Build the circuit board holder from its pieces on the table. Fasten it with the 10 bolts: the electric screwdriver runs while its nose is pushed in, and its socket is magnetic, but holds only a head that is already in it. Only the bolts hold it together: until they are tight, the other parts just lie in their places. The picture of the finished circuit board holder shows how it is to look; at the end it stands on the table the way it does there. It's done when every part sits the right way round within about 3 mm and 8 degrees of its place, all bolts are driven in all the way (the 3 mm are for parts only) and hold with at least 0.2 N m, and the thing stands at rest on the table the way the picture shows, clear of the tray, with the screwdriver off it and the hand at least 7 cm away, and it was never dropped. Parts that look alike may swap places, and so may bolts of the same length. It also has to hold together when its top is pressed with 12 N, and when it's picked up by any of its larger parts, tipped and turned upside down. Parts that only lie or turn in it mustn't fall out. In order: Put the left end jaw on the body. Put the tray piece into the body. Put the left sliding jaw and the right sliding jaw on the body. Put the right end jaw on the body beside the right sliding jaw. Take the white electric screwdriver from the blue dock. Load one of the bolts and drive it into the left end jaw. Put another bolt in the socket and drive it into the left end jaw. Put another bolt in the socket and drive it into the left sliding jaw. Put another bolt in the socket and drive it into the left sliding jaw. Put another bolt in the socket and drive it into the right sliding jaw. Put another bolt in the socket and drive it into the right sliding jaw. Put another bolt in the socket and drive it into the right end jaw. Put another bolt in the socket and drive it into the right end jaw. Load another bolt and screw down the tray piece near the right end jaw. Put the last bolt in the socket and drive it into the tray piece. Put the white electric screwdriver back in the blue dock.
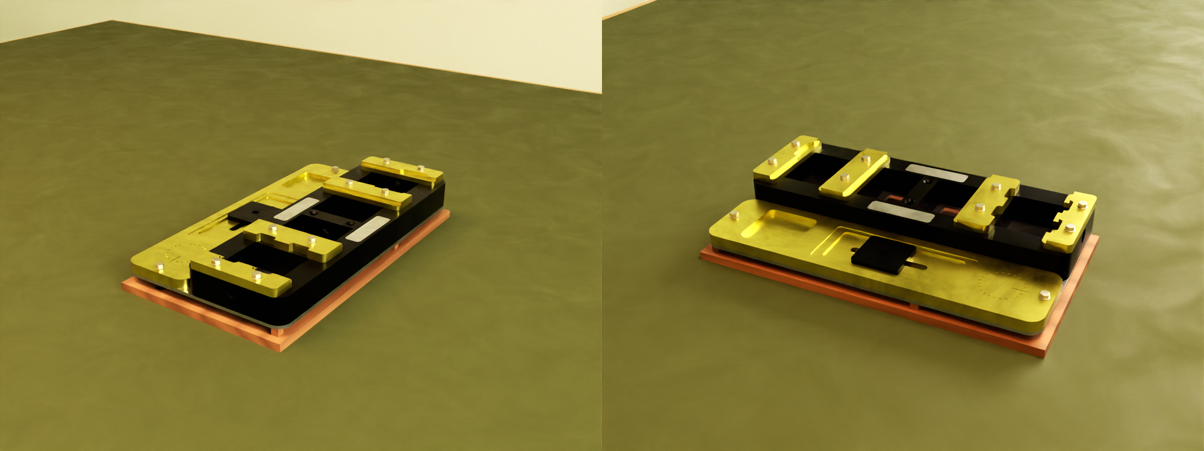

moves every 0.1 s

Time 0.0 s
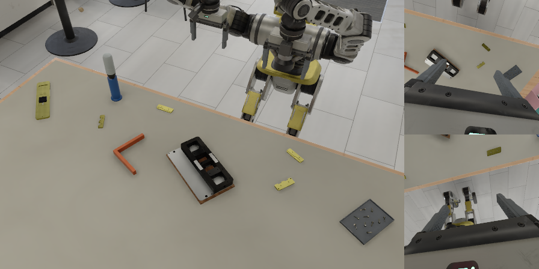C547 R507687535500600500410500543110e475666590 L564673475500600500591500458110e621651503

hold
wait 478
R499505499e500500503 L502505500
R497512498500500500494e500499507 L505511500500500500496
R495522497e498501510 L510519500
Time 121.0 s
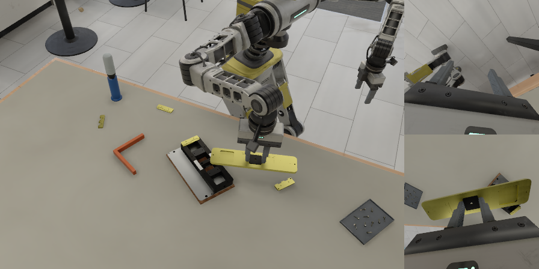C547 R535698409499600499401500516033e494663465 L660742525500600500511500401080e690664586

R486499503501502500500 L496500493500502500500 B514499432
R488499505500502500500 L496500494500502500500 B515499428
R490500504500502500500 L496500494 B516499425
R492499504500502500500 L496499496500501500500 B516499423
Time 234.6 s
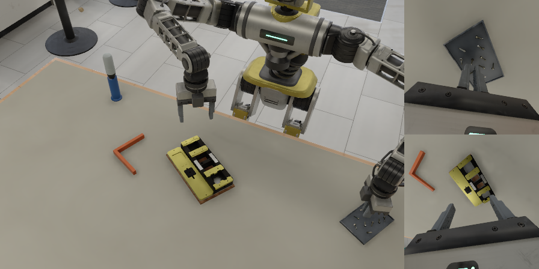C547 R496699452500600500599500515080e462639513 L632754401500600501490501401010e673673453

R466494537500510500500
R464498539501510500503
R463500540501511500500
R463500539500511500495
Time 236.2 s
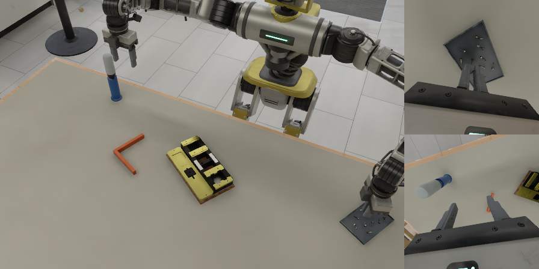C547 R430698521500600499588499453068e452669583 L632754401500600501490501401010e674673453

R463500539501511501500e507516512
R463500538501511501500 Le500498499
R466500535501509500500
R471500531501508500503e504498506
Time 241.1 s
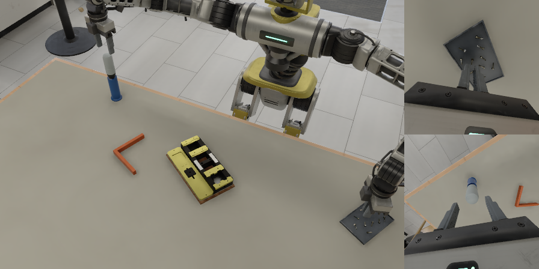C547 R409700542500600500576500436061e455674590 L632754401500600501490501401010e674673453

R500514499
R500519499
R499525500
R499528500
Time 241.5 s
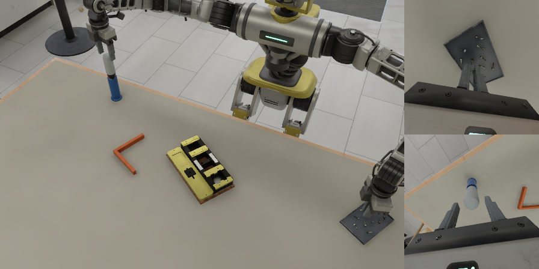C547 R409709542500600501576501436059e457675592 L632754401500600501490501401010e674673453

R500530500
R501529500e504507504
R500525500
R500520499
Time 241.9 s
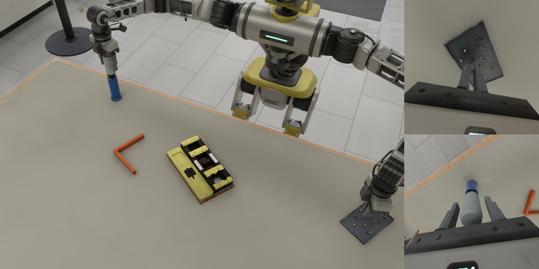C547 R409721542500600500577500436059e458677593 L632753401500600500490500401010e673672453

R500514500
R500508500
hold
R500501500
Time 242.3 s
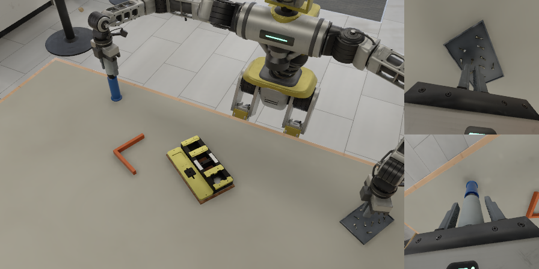C547 R409725542500600501577501436059e458677594 L632754401500600501490501401010e673672453

R500501500500500500460
R500501500500500500460
R500500500500500500460
R500500500500500500490
R500500500500500500490
R500500500500500500490
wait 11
R500498500
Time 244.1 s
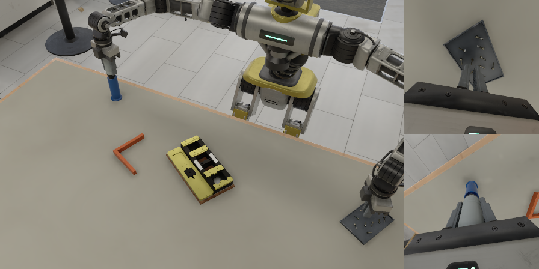C547 R409726542500600500577500436038e458677594 L632754401500600501490501401010e673672453

R500494500
R500487500
R500479500
R500471499
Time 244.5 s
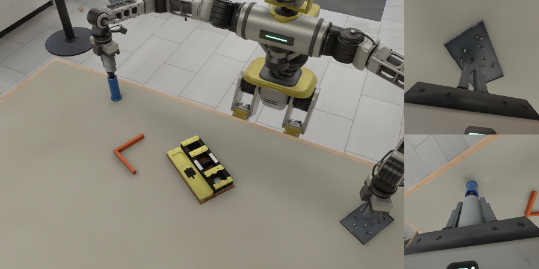C547 R409721542500600500576500436038e458677594 L632753401500600501490501401010e673672453

R500466499
R500464499
R500464500
R501466500
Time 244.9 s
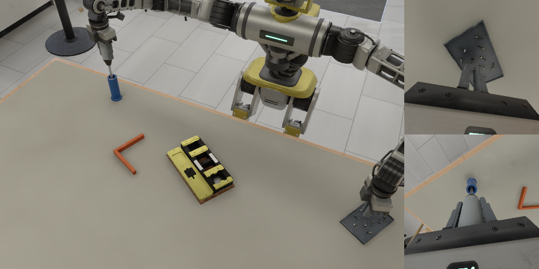C547 R409706542500600500576500436038e456674591 L632753401500600501490501401010e673672453

R501470500
R500476500
R500484500e498491498
R500491500 Le500502501
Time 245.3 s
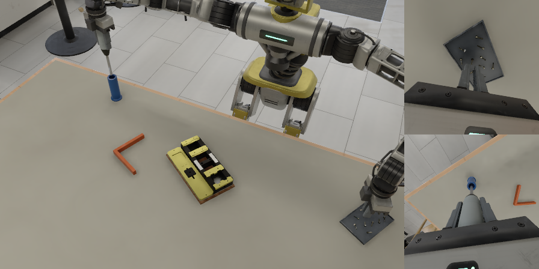C547 R409695542500600500576500436038e455671589 L632753401500600501490501401010e673672452

hold
hold
hold
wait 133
L500501500
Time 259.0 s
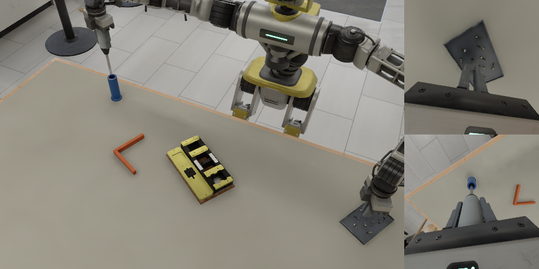C547 R409695542500600500576500436038e455670589 L632754401500600501490501401010e673673453

L500502500500498500500
L500505500500496500500
L501507500500495500500
L501508500500496500500
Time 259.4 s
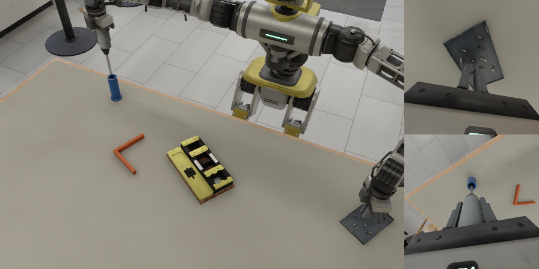C547 R409695542500600500576500436038e455670589 L632755401500600501494501400010e673673452

L501508500500497500500
L500507500500498500500
L500505500
L500505500
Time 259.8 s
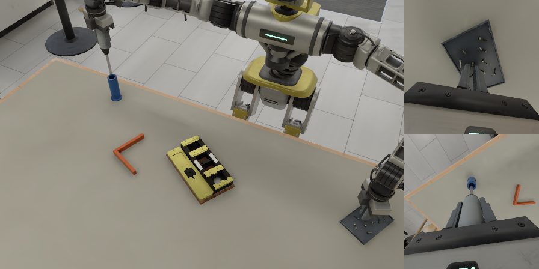C547 R409695542500600500576500436038e455670589 L632758401500600501498501400010e672674452

L500504500
L500503500
L501502500
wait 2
L501502500500500500490
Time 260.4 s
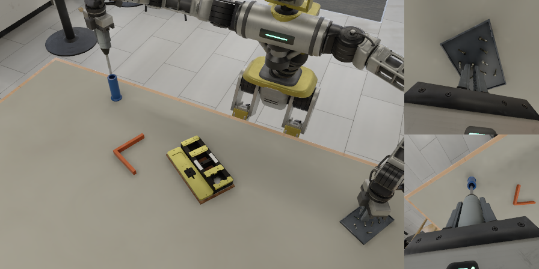C547 R409695542500600500576500436038e455670589 L632759401500600500498500400009e672675452

hold
hold
L500502500
hold
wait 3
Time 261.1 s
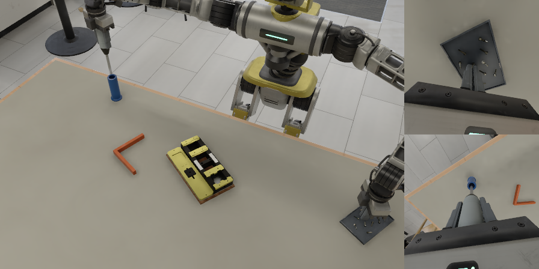C547 R409695542500600500576500436038e455670589 L632759401500600500498500400001e672674452

hold
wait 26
R501498499
R503495498500497500500 L500500500
R507491495500493500500e501492502 L500497500
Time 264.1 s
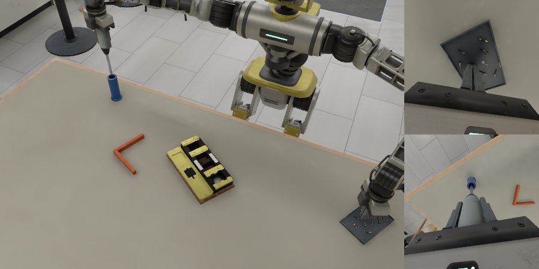C547 R410694542500600500578500437038e454670589 L632759401500600500498500400001e672674452

R514488489500488500500 L499492501500501500500e502496501
R523489483500482500500e501490502 L497488502500504500500
R532491477500477500500 L491487504500511500500e503499502
R538492472499474500500 L484487508500519500500
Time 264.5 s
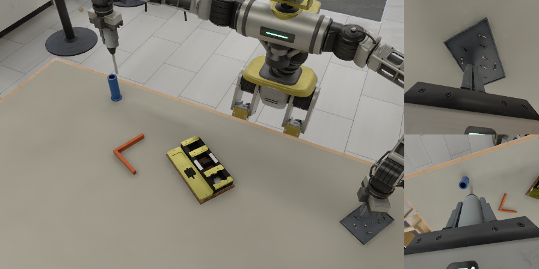C547 R419690534499600500591501459038e455666589 L630755401500600500489500401001e673672452

R542496470500472499500 L477491513500529500500
R544497468500471499500 L469491515500537500500
R544499468500471499500 L465494518501542500500
R543499468500471500500e491499481 L463495519500544500500
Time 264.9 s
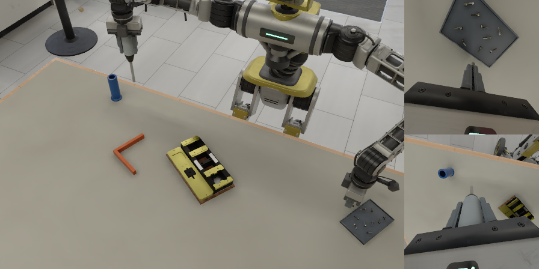C547 R438689521500600500600500502038e452665585 L617751408501600500440501420001e670673450

R543498468500471500500 L464495520500544500500e487499488
R543498468500472499500e488500470 L464495520501544501500
R543498468499472499500 L463495520501545503500e483498487
R544499467499471500500e489501460 L462496521502544504500
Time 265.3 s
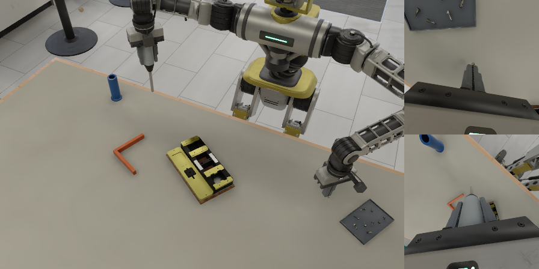C547 R457689507500600500590500544038e448663572 L601749417499600501403500476001e664674444

R544498467500471500500 L462494521503543507500e483498489
R543500467501471499500e493500450 L463496521505542511500
R544497467499472499500e497493450 L463494520506541516500e489501494
R544498468500472500500e501486452 L465496522507540519500
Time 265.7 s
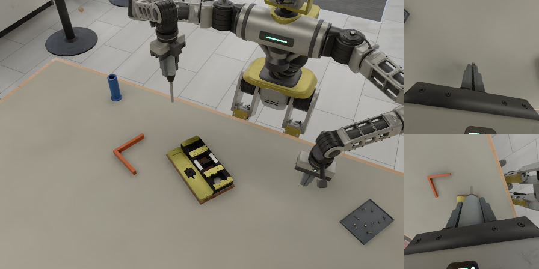C547 R477689493500600500562500578038e445663551 L584747426487598512409483538001e658675440

R544497468499471500500e506477454 L465494520507537523500
R544499469500471500500e510477455 L466495520507535526500
R544498468500472500500 L466493520505534529500
R543499468499472500500e518487451 L466493521504532531500
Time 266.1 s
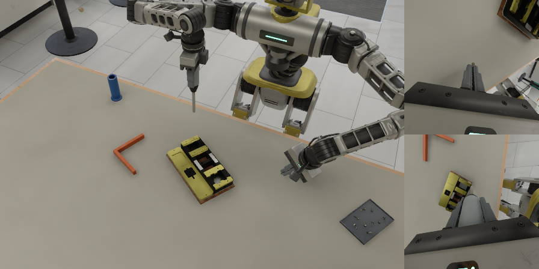C547 R497689479499600500523500597038e450654530 L568744434463586534455451575001e655680439

R543499467499472499500 L466492520502530533500
R543499467500472499500 L466491520499528535500
R543499467500471500500e530487457 L466491519497525537500
R543499467499471500500e533484461 L467491518496522539500
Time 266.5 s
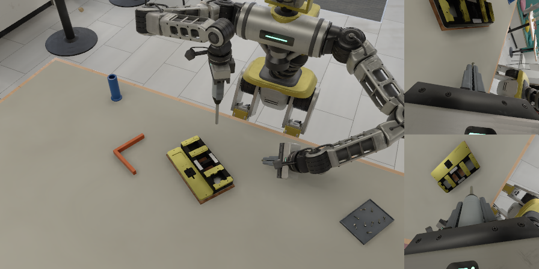C547 R516689465500600501479499598038e461649509 L553740443443561555518444581001e650690439

R539498470499475500500 L468490519495520540500
R533499474499478500500 L468490519494517541500
R524499481499483500500 L471491517494513538500
R515498487499490500500 L476492514494509533500
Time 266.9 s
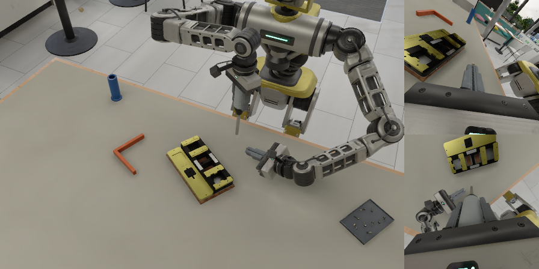C547 R532689454500600500447500585038e474648496 L539736451432528567563477574001e641705443

R507498494500495500500 L482494511495506525500
L488496507497504517500
R500499500 L494498504499502509500
hold
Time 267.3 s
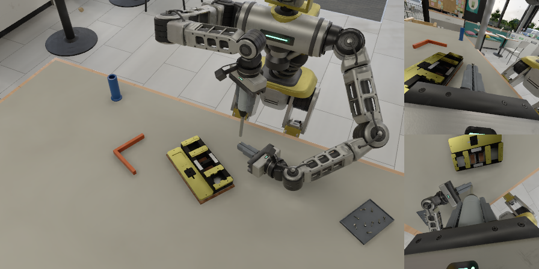C547 R534689453500600500443500583038e476648494 L533734454430512571571500570001e635712446

hold
hold
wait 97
R500500500
R500503500
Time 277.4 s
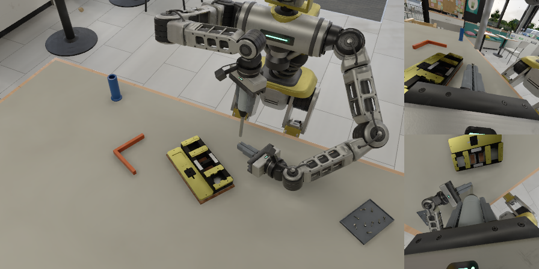C547 R534689453500600500444500583038e476648494 L533734454430512571571499570001e635712446

R500506500
R500509501
R501510501
R501510500
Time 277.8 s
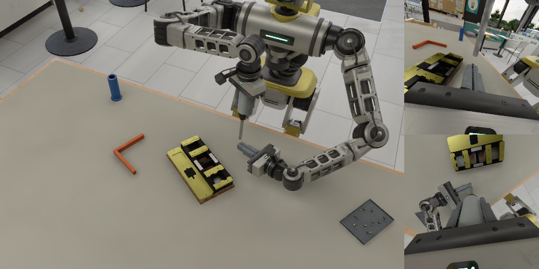C547 R534693453500600500444500583038e476650494 L533734454430512571571499570001e635712446

R500509500
R500507501
R500504501
R500502500
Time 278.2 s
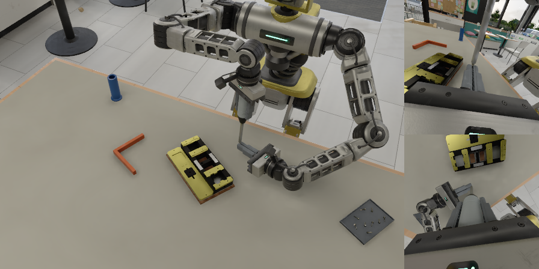C547 R534697453500600500444500583038e475652494 L533734454430512571571499570001e635712446

R500502500
R500502500
R500503500499500500500
R500504500 L500498500
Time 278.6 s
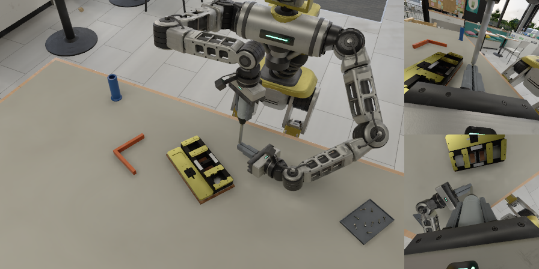C547 R534697453500600500444500583038e475652494 L533735454430513571571499570001e635712446

R500504500
R500505500
R500505500
hold
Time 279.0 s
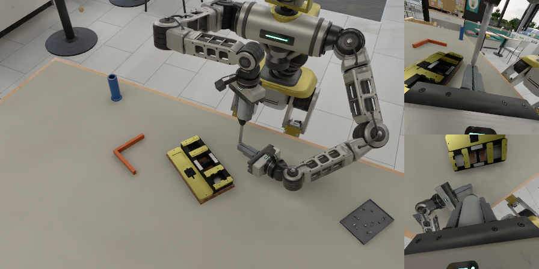C547 R534698453500600500444500583038e475653494 L533735454430513571571499570001e635712446

R499504500
hold
hold
R500501500 L500498500500500501500
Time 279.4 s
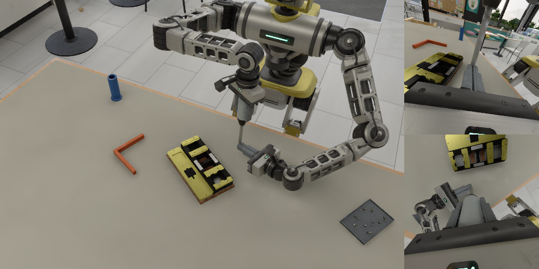C547 R534699453500600500443500582038e475653494 L533734454431513571571499570001e635712446

hold
R500500500
hold
R500500500
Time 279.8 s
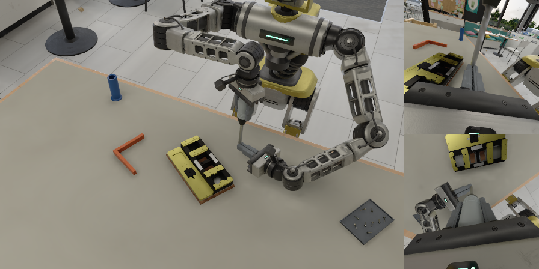C547 R534698453500600500444500583038e475652494 L533734454430512571571500570001e635712446

hold
hold
hold
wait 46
L500500500500500500514
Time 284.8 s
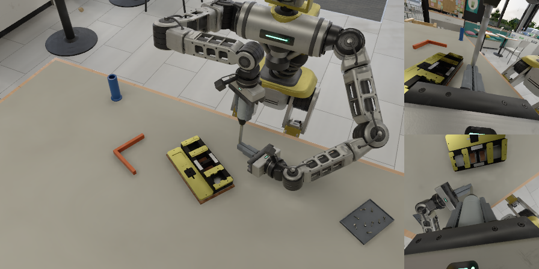C547 R534698453500600500444500583038e475652494 L533734454430512571571500570001e635712446

L500500500500500500508
hold
hold
hold
R500497500 L502501499
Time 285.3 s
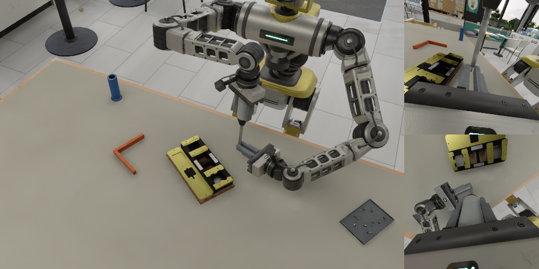C547 R534699453500600500444500583038e475653494 L533734454430512571571500570010e635712446

R500495500 L503501498
R500493500 L506501495
R499491501 L509501492500500499500
R495491502 L515501488501499494500
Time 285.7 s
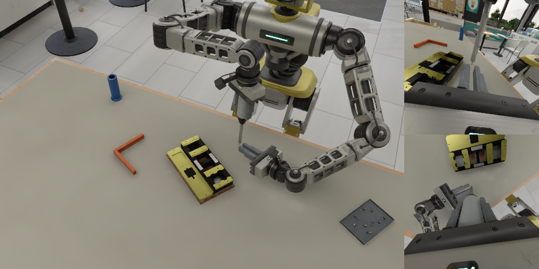C547 R534697453500600500444500583038e475652494 L536734452431513571571499570009e636711446

R489492504 L522502484501498488500
R480497508 L531505480502496480500
R471502512e477502521 L538506476502494472500
R462507516 L543507474502491467500
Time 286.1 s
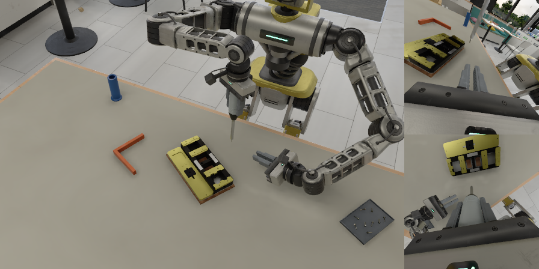C547 R525696457500600499444500583038e468652500 L549736443433531567563477574009e645703443

R455510518 L546507473502488465500
R452512519 L548508472502485465500e526466498
R452512520 L549508472501483466500
R454512518 L550508471499481467500
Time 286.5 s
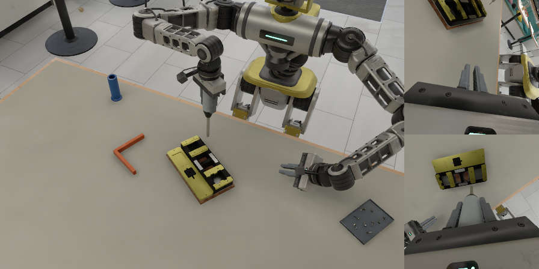C547 R504701465500600499444501583038e455657516 L570740431444562555525450583009e657688443

R458512517e482508537 L551507470498480468500
R466512514 L551506470497478470500
R475512510 L551506471495475471500
R485510506 L551506470494473473500
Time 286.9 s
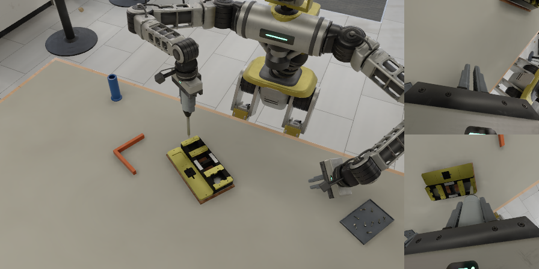C547 R489707470500600500444500583038e448661530 L593743419463586535472454584009e665679446

R493505502 L551506469492473475500
R498502500 L551506469491472477500
R500500500 L550505469490471479500
L547508472490471482500
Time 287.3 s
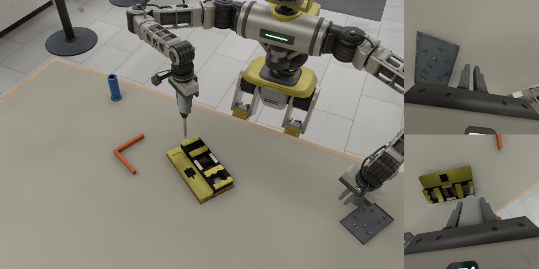C547 R487709471500600500444500583038e448662531 L616745405486598512427482566009e671675450

L542511476491473486500
L532515482494478491500
L522516487497483495500
L512514493498490497500
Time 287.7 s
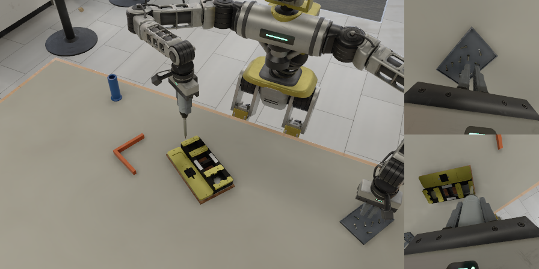C547 R487709471500600500444500583038e448662531 L631751397500600501407499538009e672675452

L505510497499496499500
hold
L500502500
L500500501500500500500
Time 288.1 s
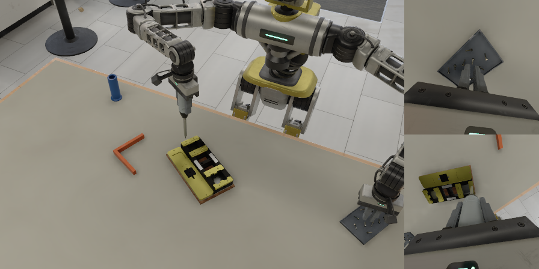C547 R487709471500600500444500583038e448662531 L632754396500600500406500534009e672676451

L500500501
L500500500
hold
hold
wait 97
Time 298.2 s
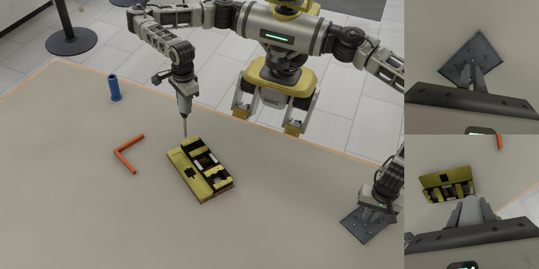C547 R487709471500600500444500583038e448662531 L632754396501600500406500534009e672676451

hold
hold
hold
hold
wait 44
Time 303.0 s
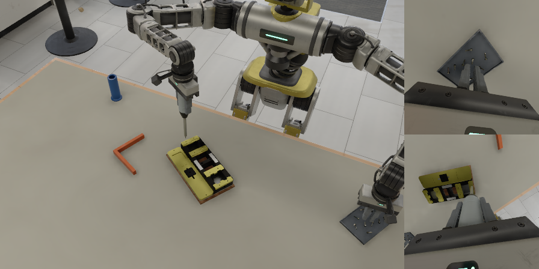C547 R487709471500600500444500583038e448662531 L632754396501600500406500534009e672676451

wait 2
R500500500
R500502500 L500502500500499500500
R500504501 L499504499500498500500
R501505501 L499506499500497500500
